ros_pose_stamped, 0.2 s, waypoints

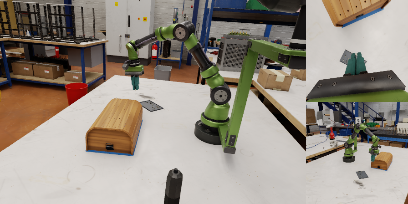R 424 -156 144, -12 1 -99, 99 -6 -12, 6. Camera 163 890 493, 14 -92 -37, -98 -18 7
pose: {position: {x: 0.4242, y: -0.1564, z: 0.1443}, orientation: {x: -0.727, y: -0.684, z: 0.041, w: 0.046}}
gripper: {position: 0.0061}

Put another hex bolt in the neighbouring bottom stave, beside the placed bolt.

pose: {position: {x: 0.4665, y: -0.0808, z: 0.1517}, orientation: {x: -0.662, y: -0.710, z: -0.151, w: 0.187}}
gripper: {position: 0.0000}
